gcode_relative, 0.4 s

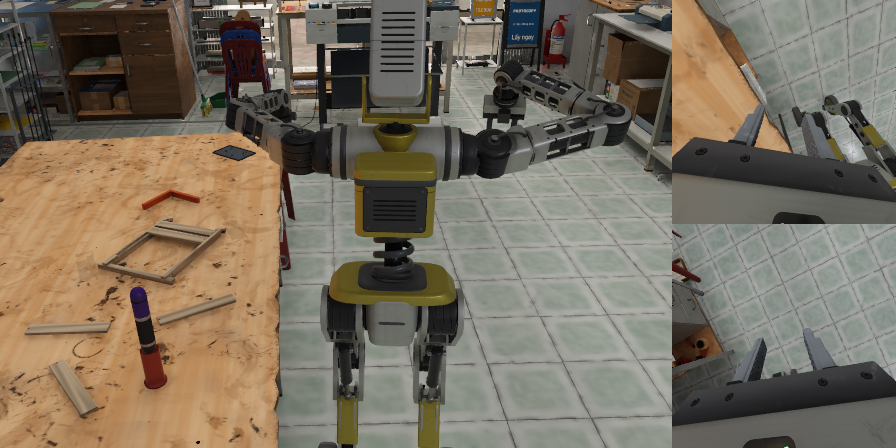R 409 -306 1049, 43 -5 -90, -12 -99 0, 52. L 544 328 893, -9 -17 -98, -47 -86 20, 52. Base. Camera -1317 21 1664, 88 8 -47, 8 -100 -2

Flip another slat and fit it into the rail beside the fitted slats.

T1 G91 G1 X3.1 Y3.4 Z0.4 A0.0 B0.4 C0.5 S51.9
T2 G91 G1 X-3.5 Y5.4 Z0.5 A0.0 B0.0 C0.5 S51.9
M100 (base) -79.1 1.5 -2.6
